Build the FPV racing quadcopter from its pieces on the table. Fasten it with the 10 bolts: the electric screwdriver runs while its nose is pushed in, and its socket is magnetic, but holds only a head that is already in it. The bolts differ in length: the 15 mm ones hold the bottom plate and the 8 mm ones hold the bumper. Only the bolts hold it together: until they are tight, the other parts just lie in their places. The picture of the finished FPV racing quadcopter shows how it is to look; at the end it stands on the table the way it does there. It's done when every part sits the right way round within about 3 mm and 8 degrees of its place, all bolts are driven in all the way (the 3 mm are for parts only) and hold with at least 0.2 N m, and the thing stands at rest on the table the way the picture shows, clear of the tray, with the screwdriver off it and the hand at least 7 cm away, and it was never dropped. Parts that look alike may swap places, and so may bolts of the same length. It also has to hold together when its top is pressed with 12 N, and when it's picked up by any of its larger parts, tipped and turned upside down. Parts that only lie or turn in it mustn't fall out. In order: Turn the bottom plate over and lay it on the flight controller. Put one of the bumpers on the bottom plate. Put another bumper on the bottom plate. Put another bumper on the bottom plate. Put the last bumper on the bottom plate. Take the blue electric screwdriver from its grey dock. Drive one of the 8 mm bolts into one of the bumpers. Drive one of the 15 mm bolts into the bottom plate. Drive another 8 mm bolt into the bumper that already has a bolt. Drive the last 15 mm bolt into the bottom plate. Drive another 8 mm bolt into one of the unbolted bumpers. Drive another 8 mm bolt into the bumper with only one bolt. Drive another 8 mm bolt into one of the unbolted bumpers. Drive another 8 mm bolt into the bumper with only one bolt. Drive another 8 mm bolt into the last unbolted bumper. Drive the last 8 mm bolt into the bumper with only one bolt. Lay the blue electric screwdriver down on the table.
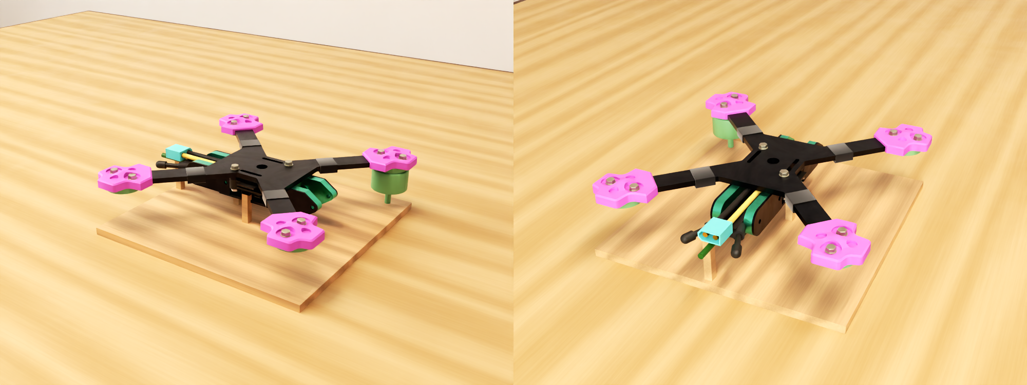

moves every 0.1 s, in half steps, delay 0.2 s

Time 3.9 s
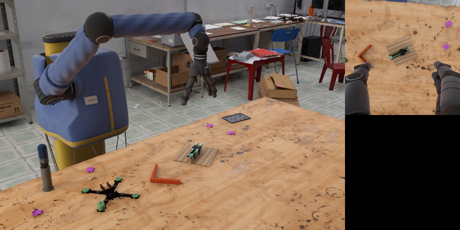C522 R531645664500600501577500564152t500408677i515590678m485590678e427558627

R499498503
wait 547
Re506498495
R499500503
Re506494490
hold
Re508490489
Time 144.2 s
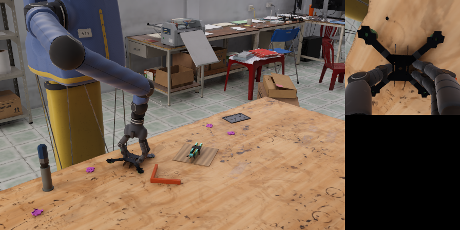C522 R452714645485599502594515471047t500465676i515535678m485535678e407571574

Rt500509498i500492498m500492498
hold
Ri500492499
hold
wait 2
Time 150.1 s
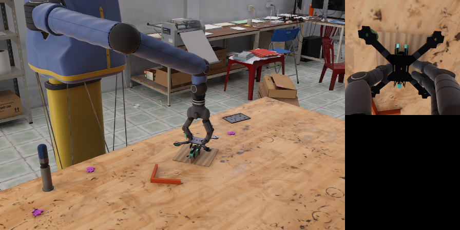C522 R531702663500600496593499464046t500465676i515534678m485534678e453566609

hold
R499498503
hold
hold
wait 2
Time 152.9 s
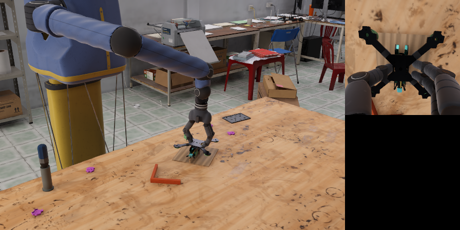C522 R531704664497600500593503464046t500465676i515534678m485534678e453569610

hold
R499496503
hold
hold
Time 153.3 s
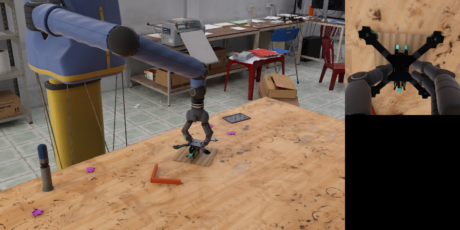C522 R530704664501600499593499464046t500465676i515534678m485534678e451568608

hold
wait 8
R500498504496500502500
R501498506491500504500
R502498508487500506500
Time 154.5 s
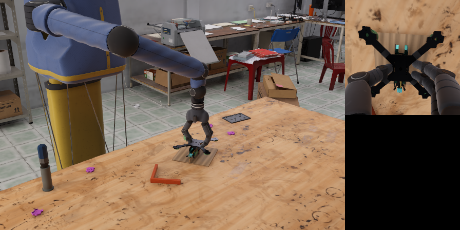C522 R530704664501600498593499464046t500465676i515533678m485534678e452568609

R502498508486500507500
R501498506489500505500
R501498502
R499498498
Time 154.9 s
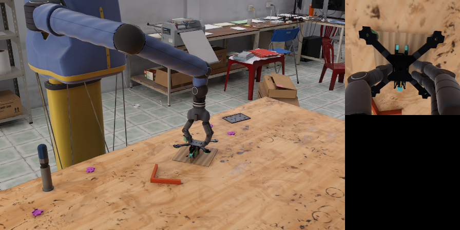C522 R531704665496599490593500464046t500465676i515533678m485534678e458567616

R498496496
R497496495502500499500
R497498495507500497500
R497500495511500495500
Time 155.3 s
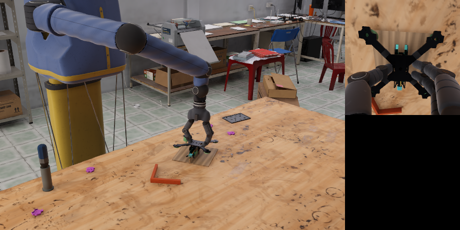C522 R530704664496599490593500464046t500465676i515533678m485534678e457567615

R497500495513500496500
R497498495512500497500
hold
hold
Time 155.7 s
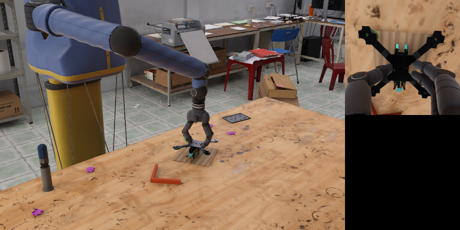C522 R530705663499600498593500464046t500465676i515533678m485534678e452569609

hold
hold
hold
R499498503
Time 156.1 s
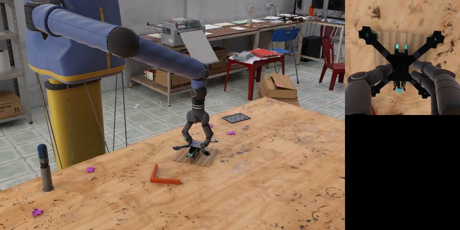C522 R530705663500600498593500464046t500465676i515533678m485534678e451569608

hold
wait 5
R499498503
R500500504
R500504504
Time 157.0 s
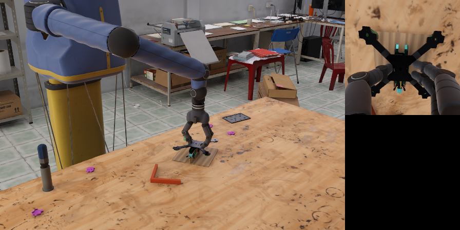C522 R530705663500600499593500464046t500465676i515533678m485534678e451569608

R499506503499500503500
R498506501
R498506501
R498506501
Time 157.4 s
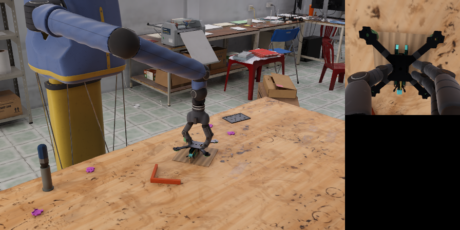C522 R530706663499600498593501464046t500465676i515533678m485534678e452570609

R498504501
R498502501
R498502501
hold
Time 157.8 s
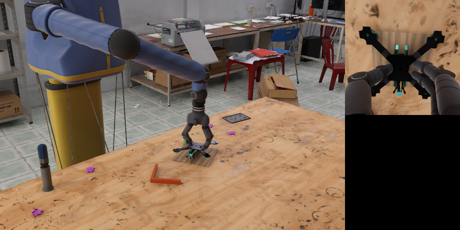C522 R530708663499600498593501464046t500465676i515533678m485534678e452571609

hold
R501498502
hold
R499498503
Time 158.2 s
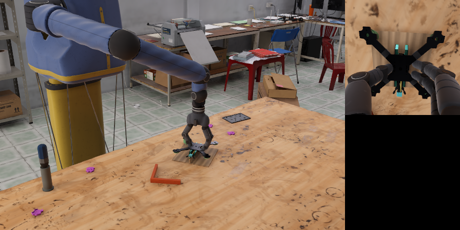C522 R530708663499600498593501464046t500465676i515533678m485534678e452572610

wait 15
Rt500504499i500496499m500496499
Rt500499500i500499500m500499500
Rt500499500i500501500m500502500
R499500503t500498500i500503500m500503500
Rt500497500i500504500m500504500e503498501
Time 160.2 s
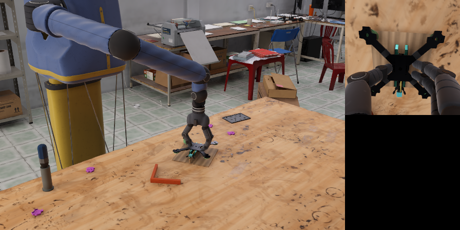C522 R530708663499600498593501464049t500463676i515535678m485535678e452572610

Rt500494500i500506500m500506500
Ri500505500
hold
hold
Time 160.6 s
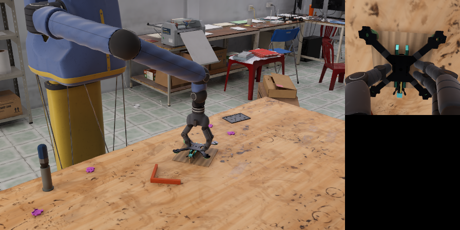C522 R530708663499600498593501464059t500458676i515540678m485540678e452571610

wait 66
R501496502
R499486503
R499474503
R499464503
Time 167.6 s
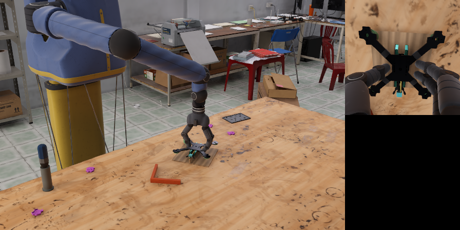C522 R530707663499600498593501464061t500457676i515541678m485541678e453571610

R499462503
R499474503
R499490503500500500500
hold
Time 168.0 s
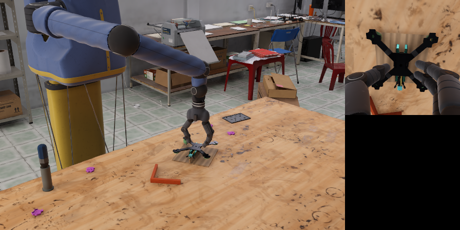C522 R530701663499600498593500464061t500457676i515541678m485541678e452567608

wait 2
Rt500496502i500504502m500504502
Rt500482505i500517504m500517504
Rt500469504i500534503m500534503
Rt500463499i500536499m500536499
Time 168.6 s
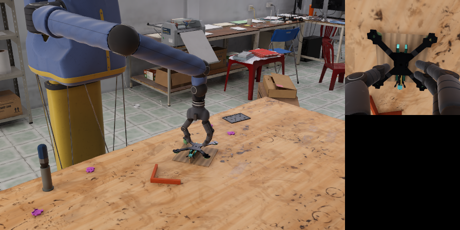C522 R530701663499600498593500464068t500454678i515544679m485544679e452567608

Rt500472497i500531496m500531496
hold
Rt500491497
Rt500494497
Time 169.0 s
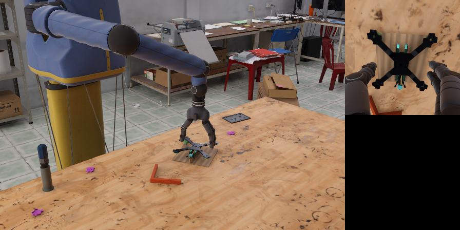C522 R530701663499600498593500464152t500412679i515588679m485588679e452567608

Rt500497499
hold
hold
Rt500501500
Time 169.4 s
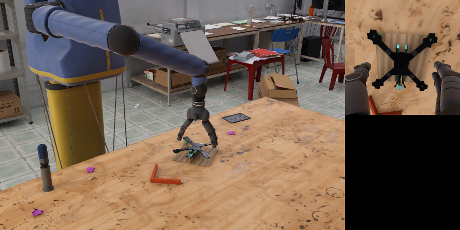C522 R530701663499600498593500464152t500407676i515590678m485590678e452567608

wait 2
R499496503
R501486502
R500478500
R500482500
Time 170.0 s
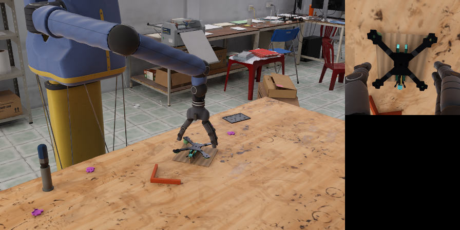C522 R530701663499600498593500464152t500408677i515590678m485590678e452566608

hold
R499496503
hold
hold
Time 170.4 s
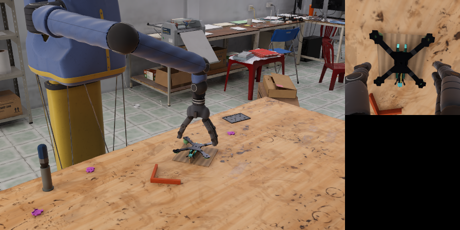C522 R530698663499600498593500464152t500408677i515590678m485590678e451565608

B500503500
B499511500
B497521500
B496532500
B495541500
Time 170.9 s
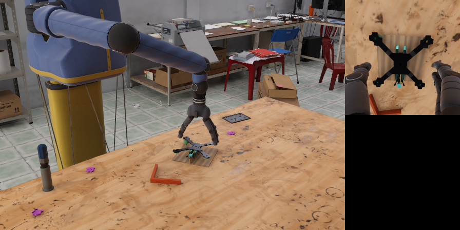C522 R533698666499600499593500464152t500408677i515590678m485590678e455565611

B494550500
B493557500
B492563500
B492567500
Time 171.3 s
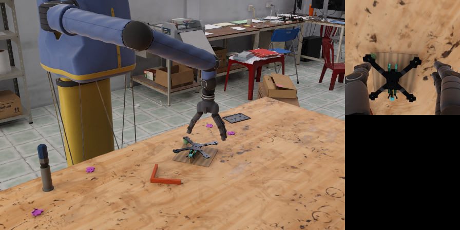C522 R547698681499600498593500464152t500408677i515590678m485590678e469565626

B492568501
B492568501
B492566500
B492562500
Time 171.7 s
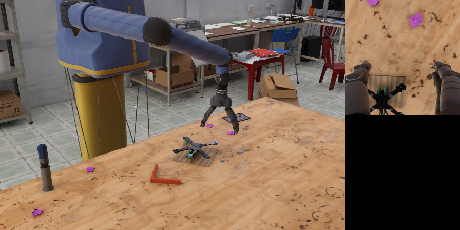C522 R567698703499600498593500464152t500408677i515590678m485590678e488565647

B493557501
B494550501
B495541500
B496531500
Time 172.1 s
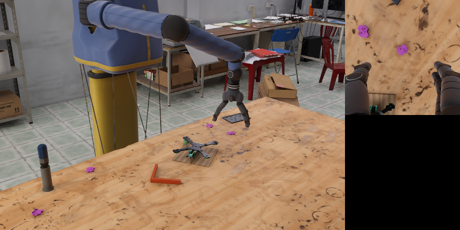C522 R585698723499600498593501464152t500408677i515590678m485590678e504565665

B497520500
hold
hold
hold
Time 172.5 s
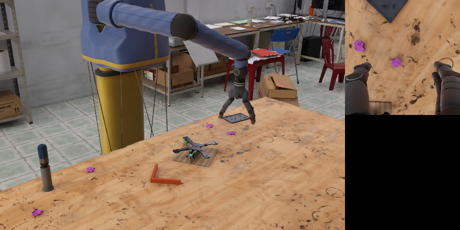C522 R590698728499600498593501464152t500408677i515590678m485590678e510565672

hold
hold
hold
hold
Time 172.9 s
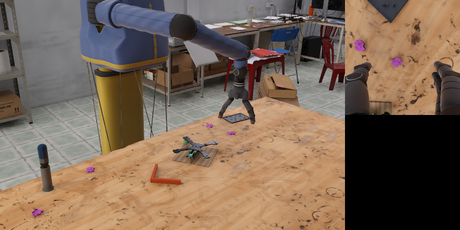C522 R589698727499600498593500464152t500408677i515590678m485590678e511565672

hold
hold
hold
hold
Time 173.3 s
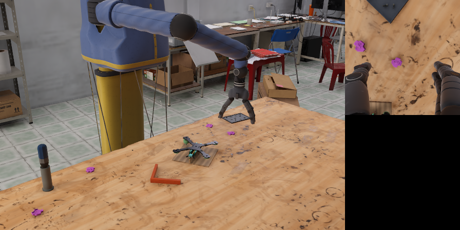C522 R589698727499600498593500464152t500408677i515590678m485590678e510565672

R499498503500498500500
R499500503500490500500
R496502502500480500500
R496504500500466500500
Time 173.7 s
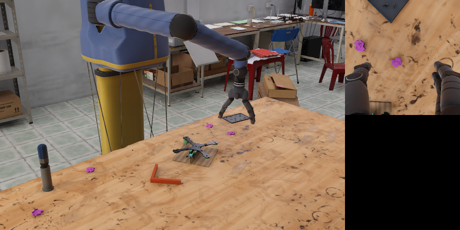C522 R589698727499600498594501467152t500408677i515590678m485590678e510565672

R493504499500456500500t500504500i500496500m500496500
R491504500500450500500t500512500i500488500m500488500e504482503
R491506500500446500500t500511500i500488500
R493506499500444500500t500510499i500489499m500490499
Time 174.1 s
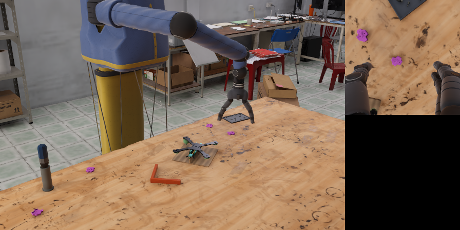C522 R587700727499600498600501496148t500414677i515584679m485584679e511562672

R492508497500442500500t500507499i500489499m500490499e504480505
R490506498500442500500t500506500i500489500m500490500
R491508500501444502500t500506500i500488500m500489500
R492508502501444502500t500507500i500487500m500488500e506482508
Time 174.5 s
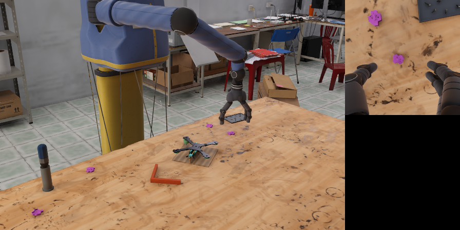C522 R585702726500600499591500542119t500426677i515567678m485569678e511557673

R494506501500444500500t500508500i500488500m500489500
R492506502500444500500t500508500i500488500m500488500
R494504501500442500500t500509500i500488497m500488500e507480510
R491508500501442502500t500509500i500488493m500488497e503498501
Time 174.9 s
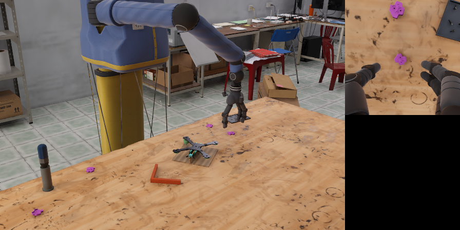C522 R584704726500600499565500576094t500436677i515552678m485554678e513553675

R494508501501444502500t500509500i500487486m500488490e497514493
R495510498500444500500t500509500i500488486m500487484
R496512500500444500500t500510499i500496493m500489486e499512498
R497504499500444500500t500512492i500497496m500497493e496514495
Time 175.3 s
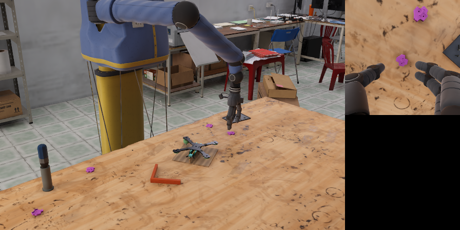C522 R583706726500600500533500594068t500446677i515536664m485538668e513553675

R494508501500446500500t500512486i500498498m500497497
R496506502500456500500t500512484
R501502502500466500500t500508494i500500499m500499499e504506503
R499508503498476501500t500500503i500497499m500497499e497526495
